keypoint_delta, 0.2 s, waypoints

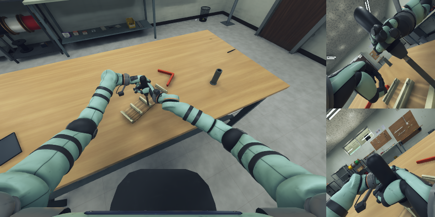R -141 422 400, -99 11 0, 1 5 100, 0, tips 12 35 101, 18 33 102, 3 25 97. L -89 487 482, 54 83 14, -79 56 -25, 0, tips 15 -35 90, 16 -44 91, 5 -36 58. Base. Head 0 48. Camera 578, 0 83 55, 100 0 0

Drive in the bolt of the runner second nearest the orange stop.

R494498491501505502501502502t511518491i490479483m500497497 L500500501t501498499i500502499m500500500 B500500500
